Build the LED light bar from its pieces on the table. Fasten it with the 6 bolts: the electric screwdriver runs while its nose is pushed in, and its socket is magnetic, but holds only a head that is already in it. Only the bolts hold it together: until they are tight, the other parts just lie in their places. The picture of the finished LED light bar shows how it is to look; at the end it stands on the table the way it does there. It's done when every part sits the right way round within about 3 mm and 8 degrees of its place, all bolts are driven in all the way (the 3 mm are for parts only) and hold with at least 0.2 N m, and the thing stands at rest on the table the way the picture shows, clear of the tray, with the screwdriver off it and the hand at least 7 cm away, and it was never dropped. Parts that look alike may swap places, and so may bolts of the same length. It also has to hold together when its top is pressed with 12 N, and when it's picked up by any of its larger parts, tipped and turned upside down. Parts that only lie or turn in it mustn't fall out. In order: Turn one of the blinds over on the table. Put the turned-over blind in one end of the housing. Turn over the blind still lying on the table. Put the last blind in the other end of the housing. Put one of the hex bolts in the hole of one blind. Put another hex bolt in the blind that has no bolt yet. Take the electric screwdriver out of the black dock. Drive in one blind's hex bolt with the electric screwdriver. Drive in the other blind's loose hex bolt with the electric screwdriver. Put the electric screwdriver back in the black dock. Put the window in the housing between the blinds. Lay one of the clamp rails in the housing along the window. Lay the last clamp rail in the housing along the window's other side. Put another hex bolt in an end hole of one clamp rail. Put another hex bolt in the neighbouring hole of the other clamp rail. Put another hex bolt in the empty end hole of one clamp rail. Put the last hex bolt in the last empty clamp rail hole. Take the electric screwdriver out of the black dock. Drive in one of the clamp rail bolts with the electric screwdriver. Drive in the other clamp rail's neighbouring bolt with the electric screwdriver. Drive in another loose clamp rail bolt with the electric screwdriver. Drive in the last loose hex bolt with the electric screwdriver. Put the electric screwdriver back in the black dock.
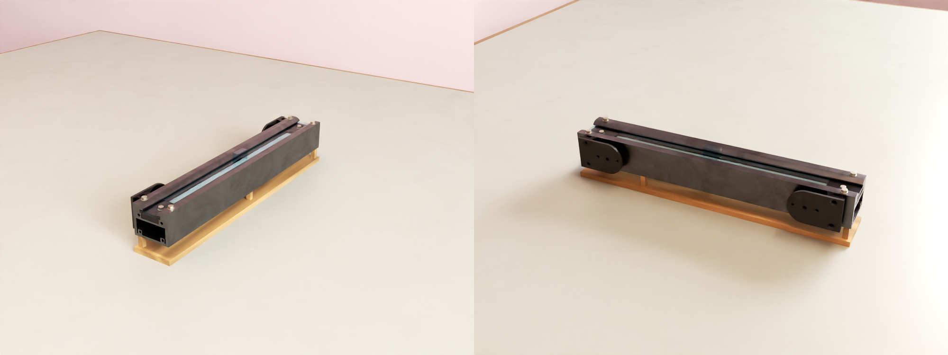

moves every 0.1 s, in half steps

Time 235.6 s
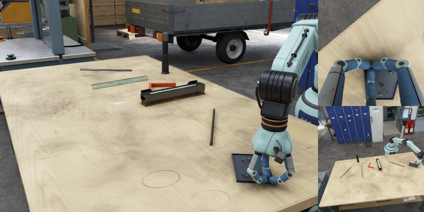C520 R569620435500600499419500559007t500489633i511506632m490506632e616535505

hold
R499500498i500500501
R498498496
R500500496
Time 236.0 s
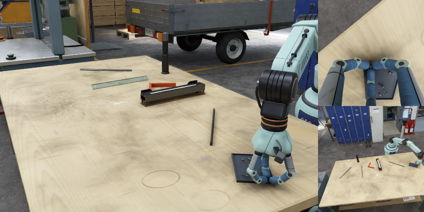C520 R568619434500600499419500559009t500488632i511506633m490506632e616536505

R501500497
hold
hold
R499500503
hold
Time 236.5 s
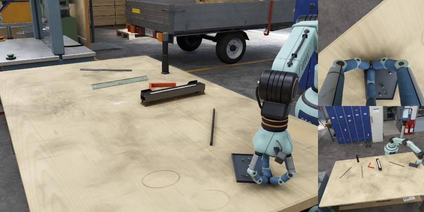C520 R568620434500600499419500559009t500488632i511506633m490506632e616536504

hold
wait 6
Rt500503500i497498499m502498500
Rt500505500i495497499m504498500
Ri496497500
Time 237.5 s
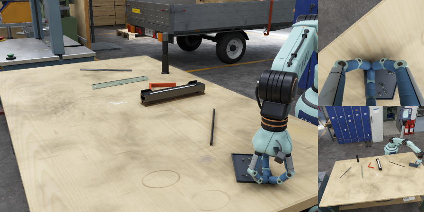C520 R568620434500600499419500559002t500491633i508504632m492505632e616536504

Rt500505500i496498500m504498500
Rt500501499i499499499m501499499
Rt500501498i498499497m503498497
hold
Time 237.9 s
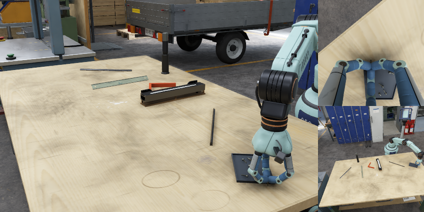C520 R568619434500600499419500559001t500492632i507504632m492505633e616536504

Rt500501499i498499498
hold
Ri498499499
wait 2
Ri497499499m504498497
R502496499
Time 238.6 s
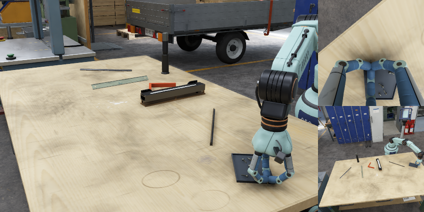C520 R568619434500600499419500559001t500492632i507504632m492505633e616536504

R502492499i497499498
R500488500
R500488500502496499500
R501488502506480499500t500502499m504498497
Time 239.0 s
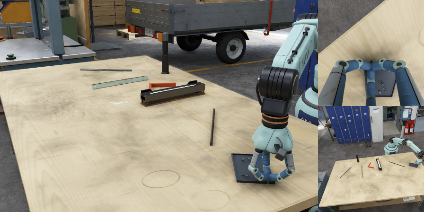C520 R569617434500600500419500558001t500492632i507504632m492504632e616536504

R502490504511460500500
R505494507514444503500
R507496510517432504500i497498498
R507500512518428507500
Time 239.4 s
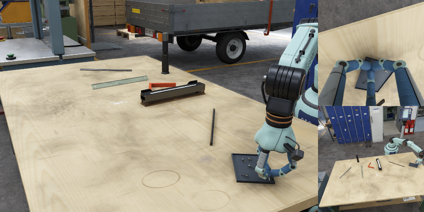C520 R569616436497600509403495522000t500492632i507504632m493504631e618539502

R507504510517434508500
R503506507511456506500m502499499
R500508504506476504500
R499510503503490503500
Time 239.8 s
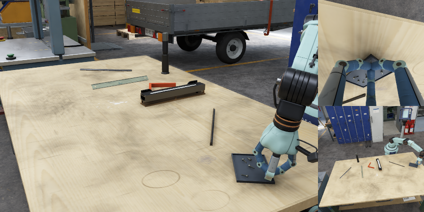C520 R570617438488598515401490487000t500492632i507504632m493504631e621536501

R502508499t500502499
R503506497500500500500i497498498
R505504496499500498500
R506502493497500497500
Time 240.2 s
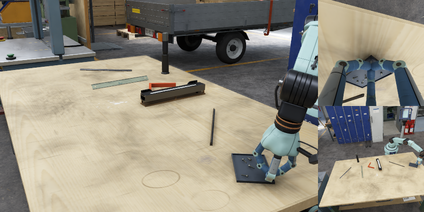C520 R570618438486598515402489484000t500492632i506504632m493504631e621536501

R506502493493500494500
R507502495489502490500
R505500496486502488500
R502500495486500488500
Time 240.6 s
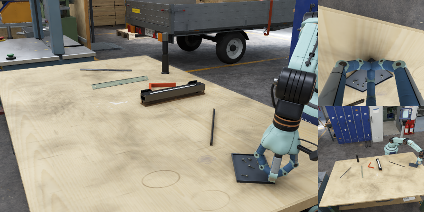C520 R572618436493599508401494485000t500492632i506504632m493504631e620533503

R502500495486500488500
R501498497487500490500
R501498497491500493500i498498498
hold
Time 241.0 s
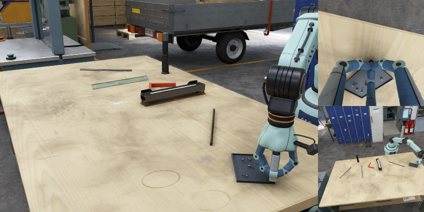C520 R572617435499600499401499485000t500492632i506504632m493504631e618530505

hold
R500498500
R498496501m501499500
R497490503
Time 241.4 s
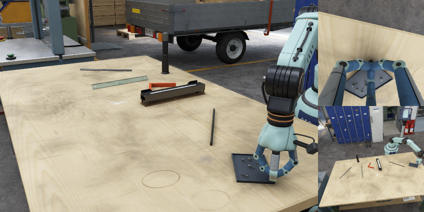C520 R572617435500600499401500485000t500492632i506504632m493504631e618530506

R494486507
R493480509
R493480509
R496488506t500502498i497497497
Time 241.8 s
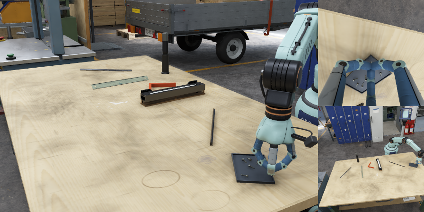C520 R571613437500600499401499485000t500492632i506504632m493504631e617527507

hold
hold
hold
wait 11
Rm500499501
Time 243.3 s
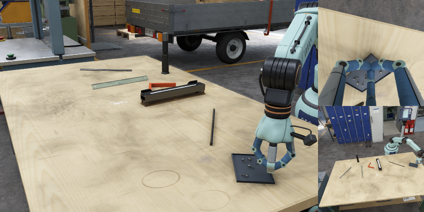C520 R571613437500600499401500485000t500492632i506503632m493504631e617527507

hold
hold
Rt500503498
hold
hold
hold
hold
hold
hold
hold
hold
hold
hold
hold
hold
hold
Rm500500501
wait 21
R498500505500502500500
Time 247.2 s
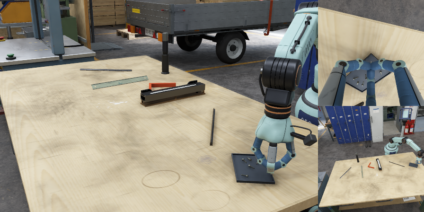C520 R571613437500600499401500485000t500492632i506503632m493503631e617527507

R496498515500512500500
R494494527500524500500
R496490541500536500500
R495488554500544500500
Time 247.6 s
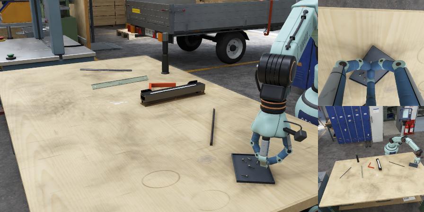C520 R569611444500600499400500506000t500492632i506503632m493503631e617521511

R492484571500548500500
R489484585500550500500
R491482595500550500500
R491484600502548499500
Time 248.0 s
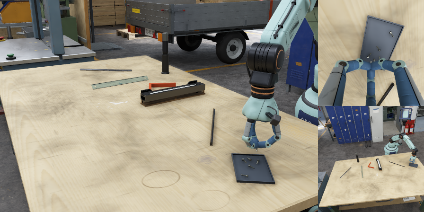C520 R567608464499600498410500543000t500492632i506503632m493503631e617507522

R487486601502548499500
R486488598502548499500
R484488600502548499500
R485488602502548499500
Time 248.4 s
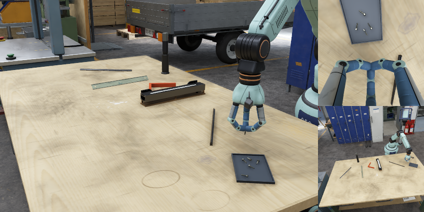C520 R564605486499600499431500572000t500492632i506503632m493503632e618496534

R486488604502550499500
R488488603502548499500
R485490602500548500500
R486490604500548500500
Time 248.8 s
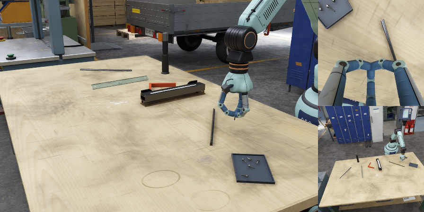C520 R561603509499600498463501593000t500492632i506503632m493503632e619489545

R487492601502548499500
R488492599502548499500
R487492597502548499500
R485490602502548499500
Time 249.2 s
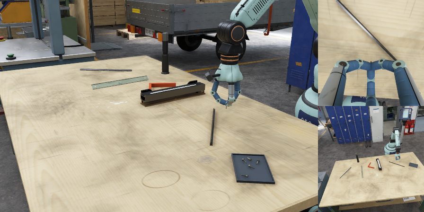C520 R558601531500600499499501600000t500492632i506503632m493503632e621484554

R484490605502548499500
R486492604503548501500
R488496603503548501500
R487498601502548499500
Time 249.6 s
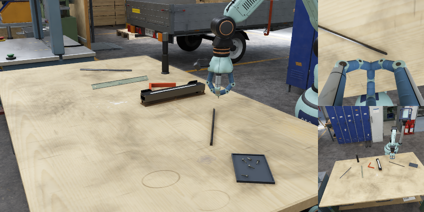C520 R555600551499600499530501595000t500492632i506503632m493503632e622482562

R486498600502548499500
R485498602502550499500
R486496604503548501500
R485496607503548501500
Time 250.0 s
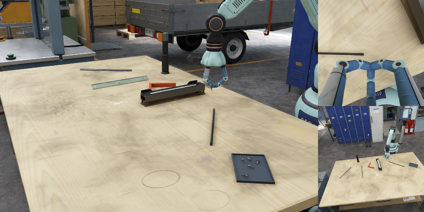C520 R552599576499600500566501575000t500492632i506503632m493503632e620482569

R488500608500548500500
R490504609500550500500
R489504605502550499500
R488506599502548499500
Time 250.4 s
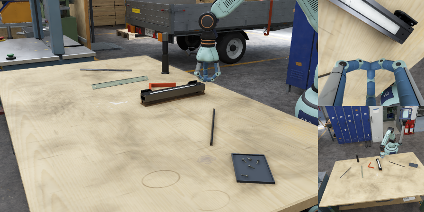C520 R549600599500600499589501545000t500492632i506503632m493503632e616484578

R488506588503548501500
R489506576503548501500
R490506563502548499500
R493506549502546499500
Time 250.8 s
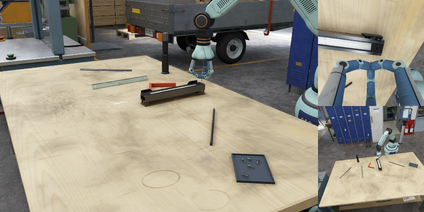C520 R547601615500600499599500510000t500492632i506503632m493503632e612488585

R495506535503536501500
R496504521501524502500
R498502510500512500500
hold
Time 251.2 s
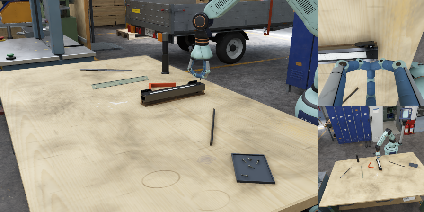C520 R546602619499600500600501495000t500492632i506503632m493503632e611489588

hold
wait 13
Ri496498496
hold
hold
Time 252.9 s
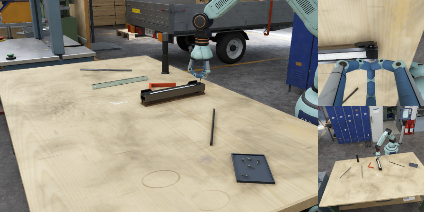C520 R546602619499600500600501495000t500492632i506503632m493503632e610489588

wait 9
R499502503
R498504505
R496508511
R495510513
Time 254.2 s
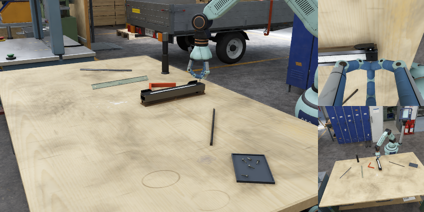C520 R546603620499600500600501495000t500492632i506503632m493503632e610490588

R497512512
R498514510
R500514504
R501510502
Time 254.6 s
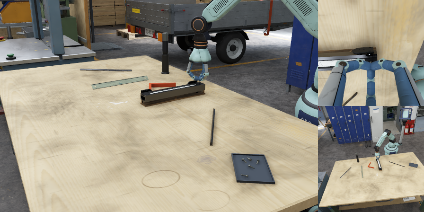C520 R545606622499600500600501495000t500492632i506503632m493503632e608492590

hold
hold
R499502498
R499504498
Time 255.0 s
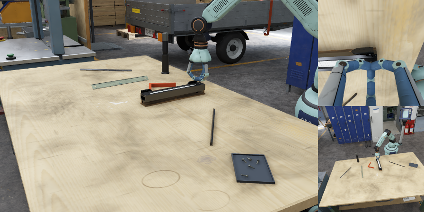C520 R545606622499600500600501495000t500492632i506503632m493504631e608492590

hold
hold
hold
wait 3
R499500498
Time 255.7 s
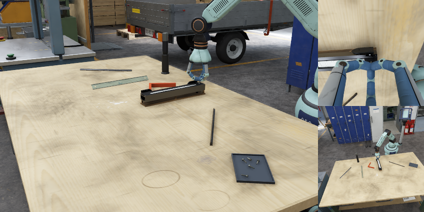C520 R546606622499600500600501495000t500492632i506503632m493504631e608492590

R499498498
R500498500
hold
hold
R502502499
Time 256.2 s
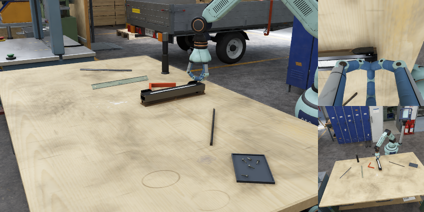C520 R545606622499600500600501495000t500492632i506503632m493504631e608492590

R502504499
R500504500
hold
hold
R500504500
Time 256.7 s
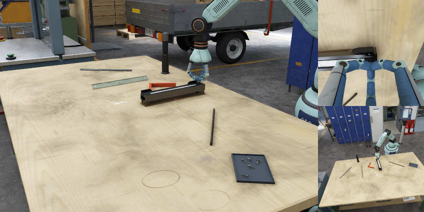C520 R546606622499600500600501495000t500492632i506503631m493504631e608492590

hold
Ri496498497
R500502500
R500500500
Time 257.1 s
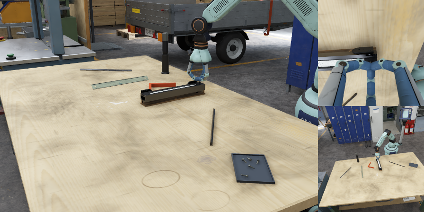C520 R546606622499600500600501495000t500492632i506503631m493504631e608492590

hold
hold
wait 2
R501502502
R501504502
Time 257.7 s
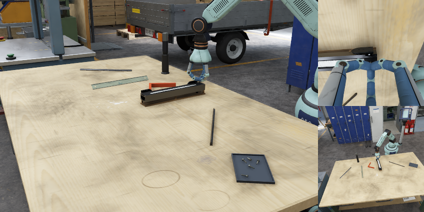C520 R546606622499600500600501495000t500492632i506503632m493504632e608492590

hold
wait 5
R500502500
R499504503
R499504503
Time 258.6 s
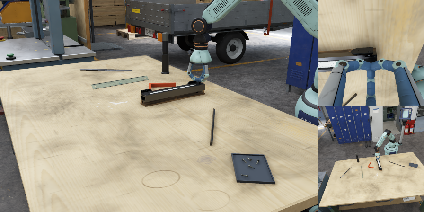C520 R546607622499600500600501495000t500492632i506503632m493504632e607493590

R498504501
hold
R500504500
R500504500
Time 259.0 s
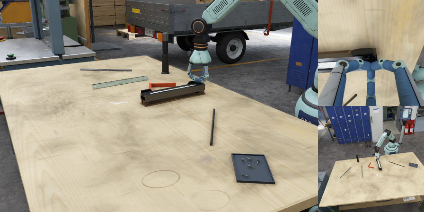C520 R546608622499600500600501495000t500493632i506503632m493504632e607493590

R500504500
R500504500
R500504500
R500500500
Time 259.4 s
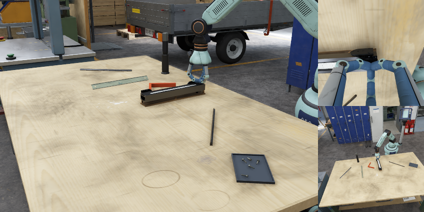C520 R546608622499600500600501495000t500493632i506503632m493504632e607493590

hold
hold
hold
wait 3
Rt500501499i498499498
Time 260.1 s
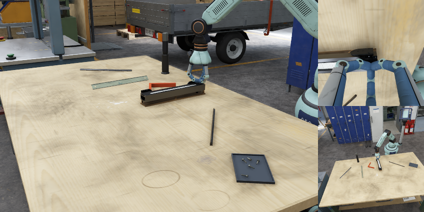C520 R546608622499600500600501495000t500493632i506503632m493504632e607493590

Rt500500501i499500500m501500500
Rt500498500i502501500m498501500
Rt500495500i504502500m496502500
Rt500493500i506504500m493504500
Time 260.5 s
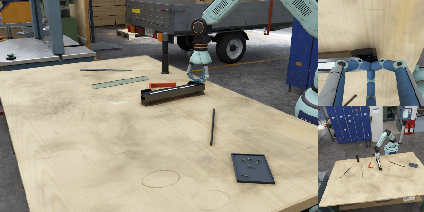C520 R546608622499600500600501495002t500491632i508504632m492505631e607493590

Ri507504501m495503501
Ri506504501
Ri503502501
Ri500500501
Ri499499500
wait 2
